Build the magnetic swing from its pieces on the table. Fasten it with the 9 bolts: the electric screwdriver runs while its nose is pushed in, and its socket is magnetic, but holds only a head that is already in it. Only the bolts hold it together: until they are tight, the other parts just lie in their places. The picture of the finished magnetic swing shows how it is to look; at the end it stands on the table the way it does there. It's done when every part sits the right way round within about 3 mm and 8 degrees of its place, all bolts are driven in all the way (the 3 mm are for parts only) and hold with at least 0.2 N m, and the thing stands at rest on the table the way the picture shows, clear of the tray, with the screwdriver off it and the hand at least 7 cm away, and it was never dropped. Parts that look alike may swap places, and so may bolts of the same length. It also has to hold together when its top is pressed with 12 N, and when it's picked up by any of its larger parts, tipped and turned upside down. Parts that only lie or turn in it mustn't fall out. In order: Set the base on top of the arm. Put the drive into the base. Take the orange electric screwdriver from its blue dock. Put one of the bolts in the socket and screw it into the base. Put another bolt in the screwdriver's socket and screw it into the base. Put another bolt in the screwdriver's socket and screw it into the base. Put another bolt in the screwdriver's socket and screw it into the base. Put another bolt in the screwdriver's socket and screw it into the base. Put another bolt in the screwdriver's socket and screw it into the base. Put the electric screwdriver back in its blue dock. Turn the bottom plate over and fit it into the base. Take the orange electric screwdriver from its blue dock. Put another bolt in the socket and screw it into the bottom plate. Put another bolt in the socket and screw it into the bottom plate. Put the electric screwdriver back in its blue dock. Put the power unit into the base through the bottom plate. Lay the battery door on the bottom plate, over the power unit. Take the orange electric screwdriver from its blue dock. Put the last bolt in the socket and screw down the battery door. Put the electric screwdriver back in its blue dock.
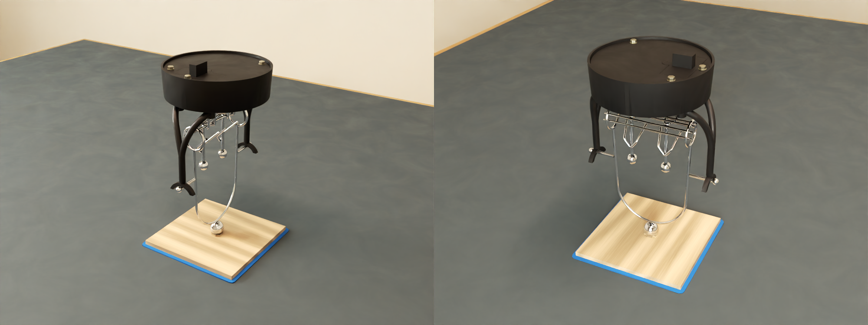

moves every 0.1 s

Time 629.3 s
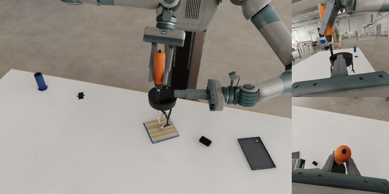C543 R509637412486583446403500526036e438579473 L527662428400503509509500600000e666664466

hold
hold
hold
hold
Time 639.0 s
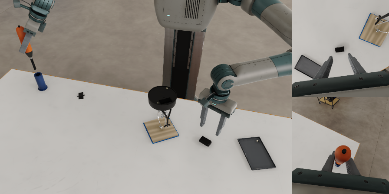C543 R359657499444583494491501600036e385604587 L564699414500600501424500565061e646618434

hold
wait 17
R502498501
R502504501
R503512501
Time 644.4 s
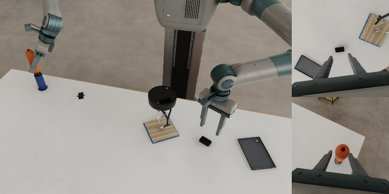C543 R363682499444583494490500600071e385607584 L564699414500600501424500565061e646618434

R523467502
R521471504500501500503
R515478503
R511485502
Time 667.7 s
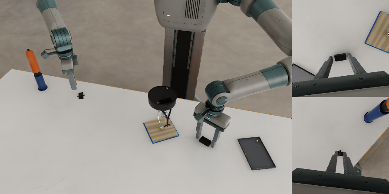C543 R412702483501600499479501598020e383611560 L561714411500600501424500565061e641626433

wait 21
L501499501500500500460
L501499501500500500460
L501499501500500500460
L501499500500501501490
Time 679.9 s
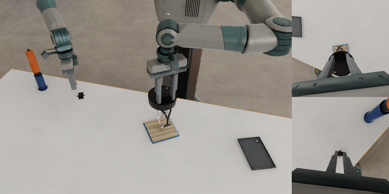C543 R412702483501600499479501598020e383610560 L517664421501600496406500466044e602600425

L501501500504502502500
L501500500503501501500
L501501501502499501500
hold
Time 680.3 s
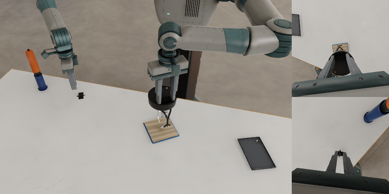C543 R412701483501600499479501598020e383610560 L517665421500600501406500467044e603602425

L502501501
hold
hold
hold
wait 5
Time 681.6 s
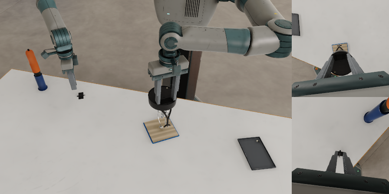C543 R412702483501600499479501598020e383610560 L517665421499600501406499466053e604602425

L502499500500500499497
L501496500498500499500
L501492500496500498486
L502490498489500496500
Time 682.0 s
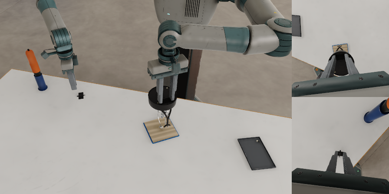C543 R412702483501600499479501598020e383610560 L518663420500600498406500466036e603601425

L504492495483499494494
L505494494482500494500
L504496494485500495470
L503497496491500497500
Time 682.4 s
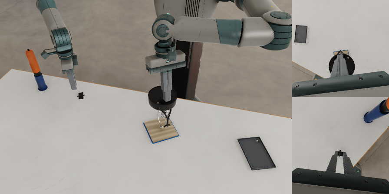C543 R412702483501600499479501598020e383610560 L518662418507597478406499466000e600595425

L502499499
L502500500
hold
L502502501
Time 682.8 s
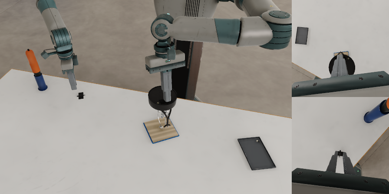C543 R412702483501600499479501598020e383610560 L519662418508597476406499466000e599595426

L501504501
L501506501
L501507501
L501507501
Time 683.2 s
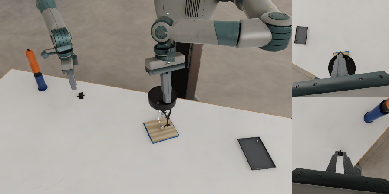C543 R412702483501600499479501598020e383610560 L519664418508597476406499466000e599596425

L501507501
hold
hold
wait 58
L501499501
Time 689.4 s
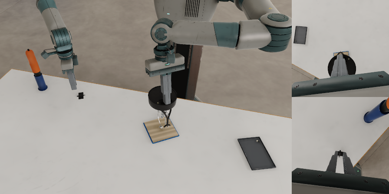C543 R412701483501600499479501598020e383610560 L519665418508597476406499466000e599597425

L502493500
L506484499500502499500
L517473496501507498500
L530471494503514497500
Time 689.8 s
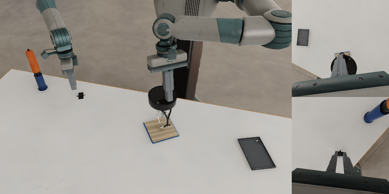C543 R412702483501600499479501598020e383610560 L522659417508597477404501471000e600594425

L545480493505522496500
L556493491506527496514
L561507490506529496506
L560516489506529496497e560510508
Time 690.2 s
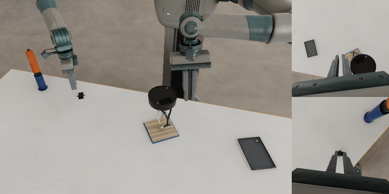C543 R412701483501600499479501598020e383610560 L541658413506598481400507503003e619593426

L557523490506528496500
L555526491506528496500
L554529492505527497500
L554530492505527497504
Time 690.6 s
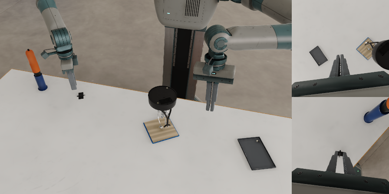C543 R412702483501600499479501598020e383609560 L560667410505599486408510537005e639598431

L554530492505527498500
L554531492505527498503
L554532491505527498500
L555532491504527498503
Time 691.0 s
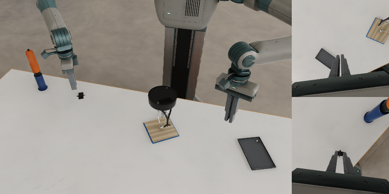C543 R412701483501600499479501598020e383609560 L579679407503600491425508566007e656604438

L554531490504527499500e537510523
Re500503497 L554530490504527500500
L554530490504527500500e530508522
Re500504497 L553531491504527500500
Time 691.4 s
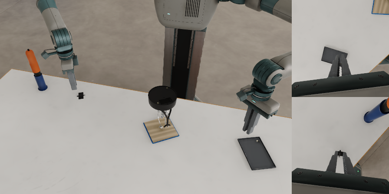C543 R412701483501600499479501598020e383610559 L598690403501600496451504587007e669608446

L551528491503527500500e523505519
Re500506498 L548528493503525500500
L541522493502521500500e514504513
Re500503497 L532518495502516501505
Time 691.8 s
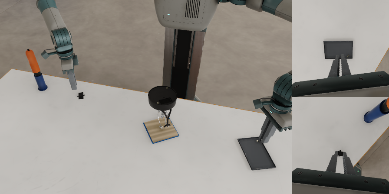C543 R412701483501600499479501598020e383610559 L615700400500600500478501598007e677611453

L522512496501511501500e505501505
Re501505498 L515509499501508500500
L509504498500505500500
L505503500500503500500
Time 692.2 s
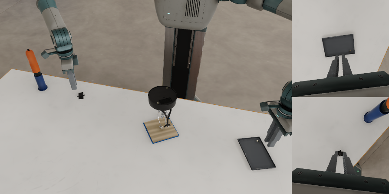C543 R412701483501600499479501598020e383610559 L620703399500600501488499599012e679611454

L503502500
L501500500500501500503
hold
L500499501500500500495
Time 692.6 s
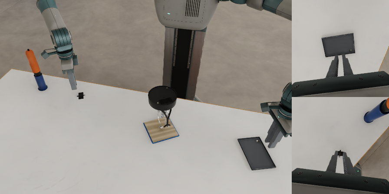C543 R412701483501600499479501598020e383610560 L620703398500600501489499599015e679611455

hold
hold
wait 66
R501501501
R504505502
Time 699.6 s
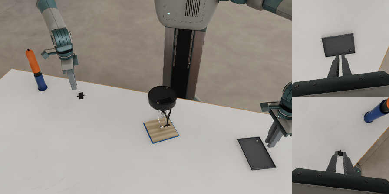C543 R412702483501600499479501598020e383610560 L620703399500600501489499599010e679611455

R508511503
R512518504
R513523504
R510525503
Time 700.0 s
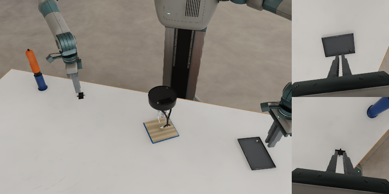C543 R416709484501600499479501598020e383612558 L620703399500600501489499599010e679611455

R506523501500500500500
R502517501
R501511500
R501507501
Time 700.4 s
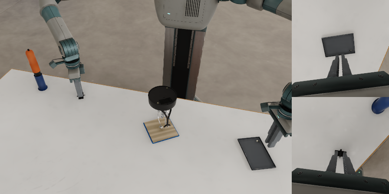C543 R417715484501600499479501598020e384615556 L620703399500600501489499599010e679611455

R501505501
hold
hold
hold
R500499501
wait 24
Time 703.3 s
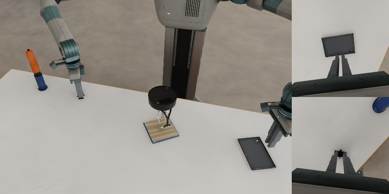C543 R417716484501600499479501598020e384615555 L620703399500600501489499599010e679611455

R500499501500500500480
hold
hold
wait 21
R501496500
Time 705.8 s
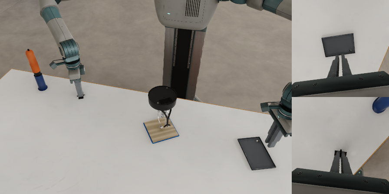C543 R417716484501600499479501598007e384615555 L620703399500600501489499599010e679611455

R501489500
R505478498500502500500
R512465494500505501500
R523458488501509501500
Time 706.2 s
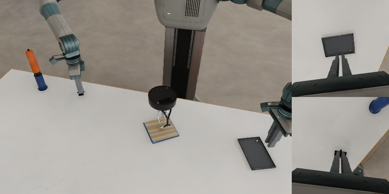C543 R419707483500600499482501598007e384614556 L620703399500600501489499599010e679611455

R534456481501513501500e503492468
R542460476501517501500 L501500500
R547463473500519501500
R549466472500520501500
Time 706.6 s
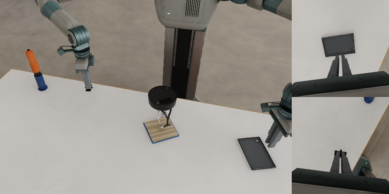C543 R434693474499600500503500600007e385612543 L620704398500600501489499599010e679611455

R549466471500520501500e515493443
R549466471500520500500
R548466472500520501500
R548466473500520501500
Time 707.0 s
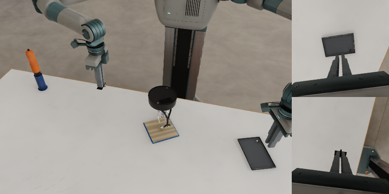C543 R452681464498600501527500596007e391609523 L620703398500600501489499599010e679611455

R549465472500520501500e528486443
R549465470499520501500 Le499504499
R550466469499520501500e535482445
R549467469499520501500 Le499504499
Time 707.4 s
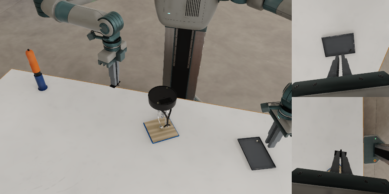C543 R469669452496600501550501586007e401604503 L620703398500600501489499599010e679611455

R549466469499521501500e541479450
R550470470499521501500
R552472469499521501500
R554479469498522501500
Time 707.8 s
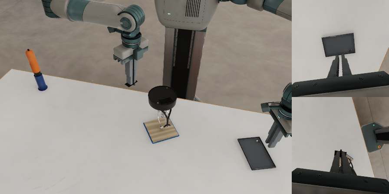C543 R488659441495600502571502570007e417597485 L620703398500600501489499599010e679612455

R555486468498522501500
R556492467498523501500
R555497466498523501500
R551502468498521501500
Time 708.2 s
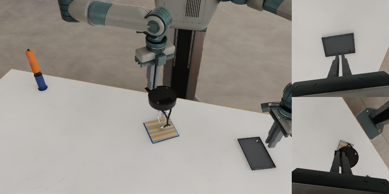C543 R508656428494600503588504547007e436594471 L621704398500600501489499599010e679612455

R542509473498517501500
R530513481498513501500
R517515490
R508513497499504500500
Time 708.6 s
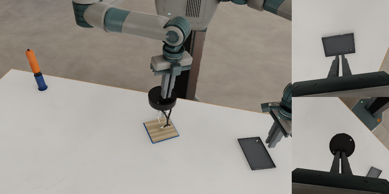C543 R518661422492600502594506534007e450595464 L621704398499600501489499599010e679612455

R502510500
R500505501
R499502501
R499500502
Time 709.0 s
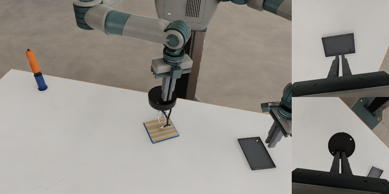C543 R519663421493600502594506533007e451597464 L620704398499600501489499599010e679612455

hold
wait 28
R499500502
R498502502
R498503502499500500500
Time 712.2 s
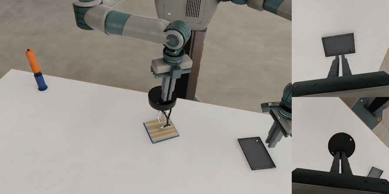C543 R519664422493600502594506533007e450597464 L621704398499600501489499599010e679612455

R498504501
R498503501
hold
hold
